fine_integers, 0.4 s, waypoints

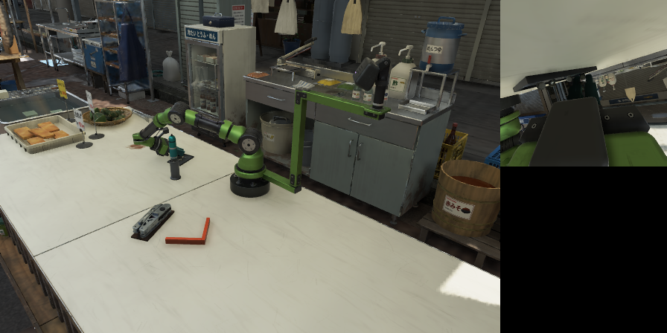R 38 -455 27, -84 22 -50, -32 -94 12, 11. Camera 954 982 785, -62 -64 -45, -72 69 1
3814,-45470,2706,-26156,5207,15414,1054

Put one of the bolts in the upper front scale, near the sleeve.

8021,-41382,16325,-27025,6149,13329,0
